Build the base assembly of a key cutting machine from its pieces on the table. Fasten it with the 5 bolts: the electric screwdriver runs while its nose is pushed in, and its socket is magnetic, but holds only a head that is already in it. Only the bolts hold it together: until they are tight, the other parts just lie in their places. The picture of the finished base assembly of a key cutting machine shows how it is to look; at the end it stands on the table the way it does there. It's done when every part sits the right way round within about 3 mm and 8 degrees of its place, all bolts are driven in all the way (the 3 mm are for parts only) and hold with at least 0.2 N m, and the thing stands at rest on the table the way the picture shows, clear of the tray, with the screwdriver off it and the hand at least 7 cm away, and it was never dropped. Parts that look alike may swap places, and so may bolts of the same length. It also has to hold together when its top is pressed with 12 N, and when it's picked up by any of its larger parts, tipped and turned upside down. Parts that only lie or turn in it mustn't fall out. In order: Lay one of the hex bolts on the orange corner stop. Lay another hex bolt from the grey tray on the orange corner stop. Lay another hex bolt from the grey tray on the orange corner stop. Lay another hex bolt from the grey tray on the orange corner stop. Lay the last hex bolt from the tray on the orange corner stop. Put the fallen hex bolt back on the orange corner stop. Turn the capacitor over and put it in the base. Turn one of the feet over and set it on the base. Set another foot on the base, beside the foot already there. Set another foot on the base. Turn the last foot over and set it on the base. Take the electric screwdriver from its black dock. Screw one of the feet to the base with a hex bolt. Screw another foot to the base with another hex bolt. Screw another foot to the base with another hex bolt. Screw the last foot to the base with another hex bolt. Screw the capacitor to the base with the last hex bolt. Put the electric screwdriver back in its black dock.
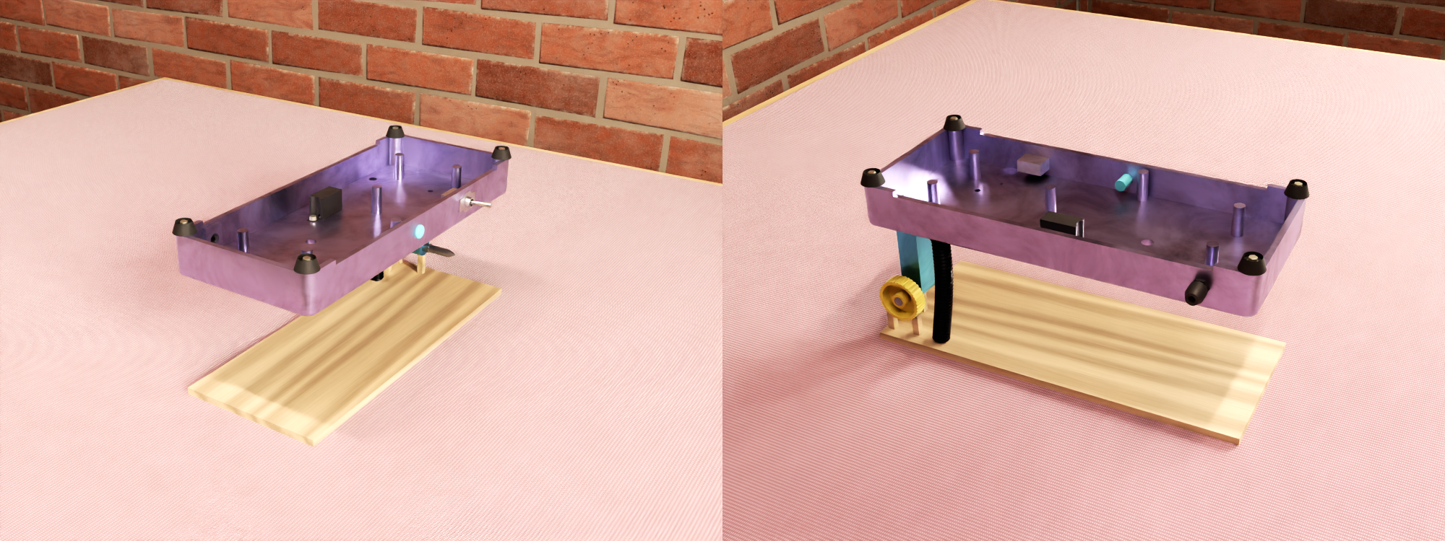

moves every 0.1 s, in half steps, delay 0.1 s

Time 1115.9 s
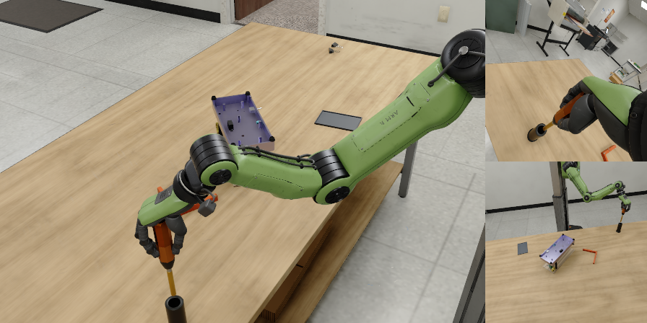C535 R457669417499600500400499506021t515528625i524562625m507565625r490543556e537654450

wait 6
Rt503530489
hold
hold
hold
hold
R500494504
R499490519505502498500
R497482537510502495500
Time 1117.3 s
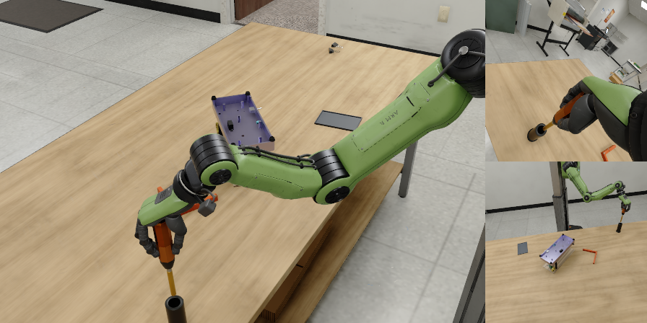C535 R457669418499600500400499506021t515528625i524562625m507565625r490543556e537654451

R498474552514504492500t503530489
R500466564516504491500
R504462574519506490500
R510464583520508486500i497486495
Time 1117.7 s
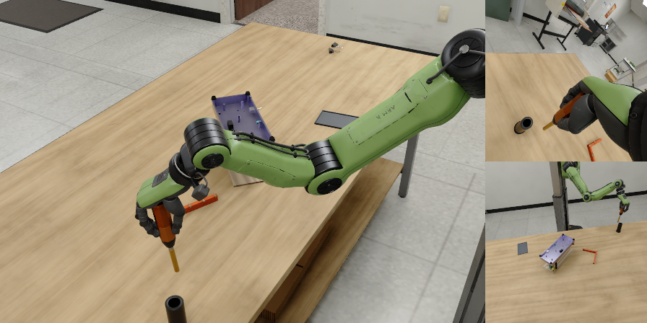C535 R457664429504599509400504509021t515528625i524562625m507565625r490543556e533650455

R515476587521508484500
R517494587520510482500
R521520580518510481500
R521542574518510481500
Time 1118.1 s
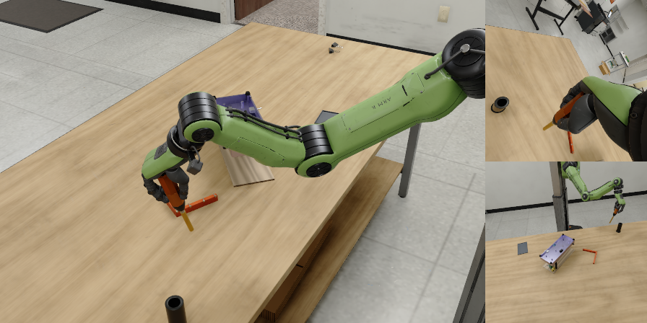C535 R460659448517596523402513517021t516528625i524562625m507565625r490543556e530646463

R521556570515510482500
R522562566514510484500
R524566562514508486500
R527566559514508486500
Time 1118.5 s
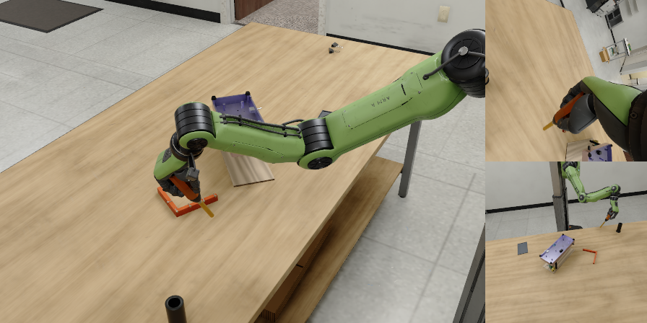C535 R465670463532589532406524526021t516528625i524562625m507565625r490543556e533648470

R530566558514508486500
R528562555511508487500
R528556551511508489500
R528550547510506491500
